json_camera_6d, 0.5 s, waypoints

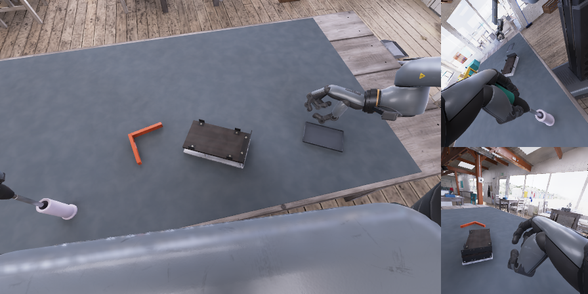R 272 -101 620, -61 48 63, -57 -82 7, 3, tips 17 32 107, 25 60 109, 6 44 75, -13 40 66. L -493 87 421, 1 44 90, -93 34 -16, 24, tips 17 -27 123, 25 -66 124, 6 -70 124, -14 -61 121. Base. Camera 691, 0 -46 -89
{"right": {"position": [0.272, -0.101, 0.620], "rotation": [-0.550, 0.317, -0.773, -0.571, -0.818, 0.071], "gripper": 0.003, "thumb": [0.017, 0.032, 0.107], "index": [0.025, 0.060, 0.109], "middle": [0.006, 0.044, 0.075], "ring": [-0.013, 0.040, 0.066]}, "left": {"position": [-0.493, 0.087, 0.421], "rotation": [0.379, 0.831, -0.407, -0.925, 0.343, -0.162], "gripper": 0.024, "thumb": [0.017, -0.027, 0.123], "index": [0.025, -0.066, 0.124], "middle": [0.006, -0.070, 0.124], "ring": [-0.014, -0.061, 0.121]}, "base": [0.000, 0.000, 0.000]}

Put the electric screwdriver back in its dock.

{"right": {"position": [0.272, -0.101, 0.619], "rotation": [-0.550, 0.315, -0.774, -0.570, -0.818, 0.072], "gripper": 0.003, "thumb": [0.017, 0.032, 0.107], "index": [0.025, 0.061, 0.109], "middle": [0.006, 0.044, 0.075], "ring": [-0.013, 0.040, 0.066]}, "left": {"position": [-0.490, 0.092, 0.430], "rotation": [0.373, 0.835, -0.403, -0.928, 0.339, -0.157], "gripper": 0.010, "thumb": [0.023, -0.065, 0.107], "index": [0.024, -0.045, 0.116], "middle": [0.005, -0.053, 0.117], "ring": [-0.014, -0.061, 0.121]}, "base": [0.000, 0.000, 0.000]}
